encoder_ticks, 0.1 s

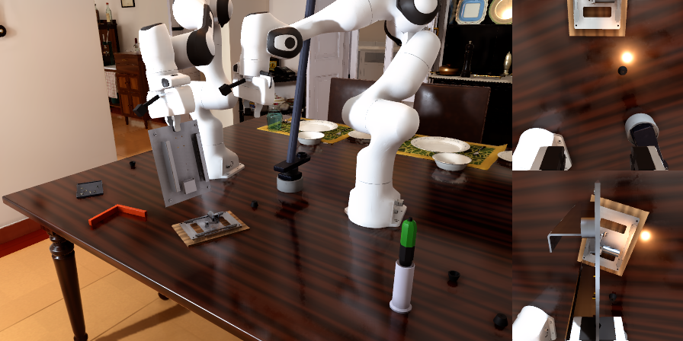R joints 19 -10 12 131 16 52 -150, 482 -70 336, 1 22 -98, -14 -97 -22, 1. L joints 19 -41 34 148 21 64 16, 270 43 356, 9 -3 -100, -38 -92 0, 44. Camera 1250 854 632, -73 -59 -35, -63 78 -2
2266,1935,2187,3541,2228,2641,343,1,2266,1580,2439,3732,2292,2775,2232,44

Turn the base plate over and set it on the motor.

2265,1932,2187,3542,2229,2640,351,0,2266,1580,2438,3732,2293,2775,2232,44
